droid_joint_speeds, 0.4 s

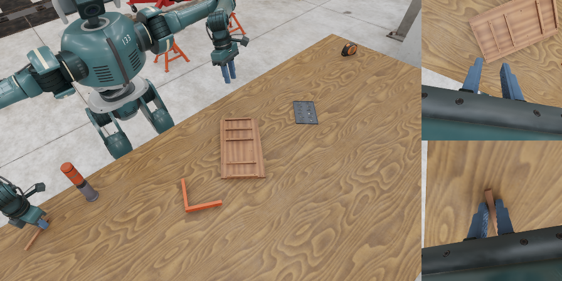R joints 93 92 -117 101 -95 67 65, 334 -513 14, 0 0 -100, 82 57 0, 15. L joints 124 78 -108 126 -87 87 64, 394 320 245, 29 0 -96, 28 -96 8, 30. Torso joints 336. Base. Camera 1018 -216 851, -54 36 -76, 62 78 -7

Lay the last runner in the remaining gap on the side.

[0.00, 0.01, 0.01, 0.01, 0.00, 0.01, 0.00, 1.00, 0.00, 0.00, 0.00, 0.00, 0.00, 0.00, 0.00, 0.73, 0.000, 0.000, 0.000, 0.000]
